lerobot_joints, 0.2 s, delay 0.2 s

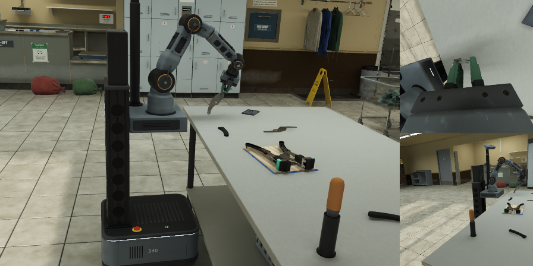R joints -10 21 109 31 62 -86, 444 153 159, -19 42 -89, 95 -14 -27, 18. Torso joints 430. Base. Camera -239 -1968 567, 24 93 -29, 97 -24 5
{"j1.pos": -9.9, "j2.pos": 21.0, "j3.pos": 108.8, "j4.pos": 30.9, "j5.pos": 61.5, "j6.pos": -86.0, "grip.pos": 19, "t1.pos": 430.0, "forward.pos": 0.0, "left.pos": 0.0, "turn_left.pos": 0.0}

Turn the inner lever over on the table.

{"j1.pos": 0.2, "j2.pos": 22.9, "j3.pos": 114.2, "j4.pos": 53.2, "j5.pos": 71.3, "j6.pos": -126.2, "grip.pos": 13, "t1.pos": 430.0, "forward.pos": 0.0, "left.pos": 0.0, "turn_left.pos": 0.0}
